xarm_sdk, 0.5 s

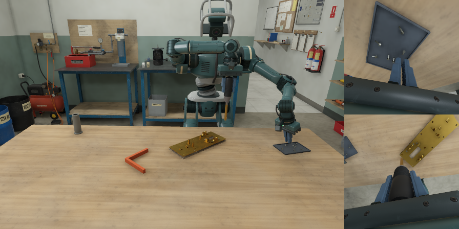R 488 1 1049, 0 1 -100, 5 -100 -1, 37. L 538 325 796, -15 30 -94, -89 -45 0, 5. Base. Camera 1585 -283 1347, -93 1 -37, 0 100 0
right.set_servo_cartesian([488.1, 0.8, 1049.5, -179.7, -0.2, 2.9])
right.set_gripper_position(288)
left.set_servo_cartesian([537.9, 324.5, 796.1, 179.9, 20.0, -63.3])
left.set_gripper_position(42)
base.move(0.0, 0.0, 0.0)

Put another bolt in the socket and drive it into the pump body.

right.set_servo_cartesian([487.9, 0.8, 1050.8, -179.7, -0.2, 2.9])
right.set_gripper_position(210)
left.set_servo_cartesian([537.2, 322.2, 778.3, 180.4, 19.8, -62.6])
left.set_gripper_position(60)
base.move(0.0, -0.1, 0.0)
